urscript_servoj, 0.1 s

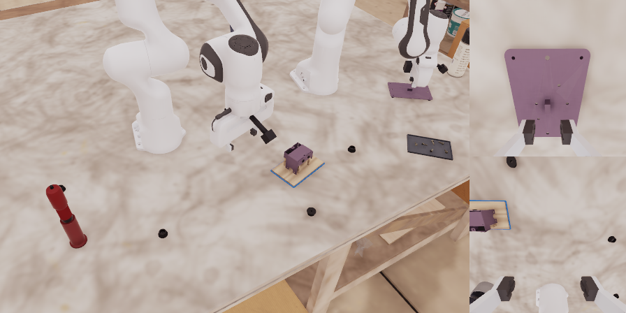R joints -10 -23 30 155 16 47 -8, 425 -236 1001, 0 0 -100, 26 -97 0, 79. L joints -47 10 -5 161 6 9 -4, 278 652 817, 0 -1 -100, 80 -60 0, 30. Camera 1107 -635 1705, -63 34 -70, 48 88 0
servoj([-0.1711, -0.4078, 0.5197, 2.7019, 0.2765, 0.8181, -0.1338]) # right
rq_move(3) # right
servoj([-0.8226, 0.1745, -0.0831, 2.8106, 0.0998, 0.1652, -0.0768]) # left
rq_move(160) # left

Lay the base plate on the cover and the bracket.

servoj([-0.8473, 0.2451, -0.0499, 2.8004, 0.1336, 0.0948, -0.1023]) # left
